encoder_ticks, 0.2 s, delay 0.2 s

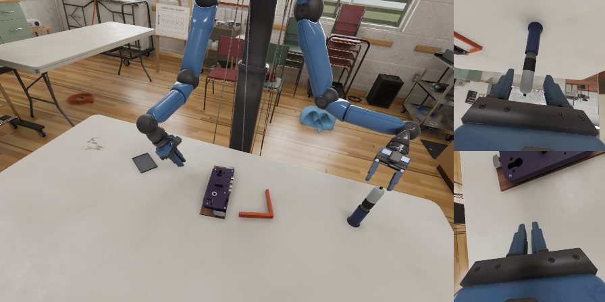R joints 3 26 60 27 -100 85, 539 -141 67, -20 47 -86, 98 10 -18, 14. L joints 64 27 70 50 -89 -81, 468 618 179, 72 -26 -64, 34 94 -1, 62. Torso joints 727. Base. Camera 1161 206 724, -75 -18 -64, -30 95 8
2087,2340,2733,2359,916,3011,14,2775,2350,2844,2615,1030,1129,62,727,0,0,2048

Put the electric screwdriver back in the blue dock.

2087,2340,2733,2359,916,3011,14,2776,2350,2847,2616,1026,1130,62,727,0,0,2048
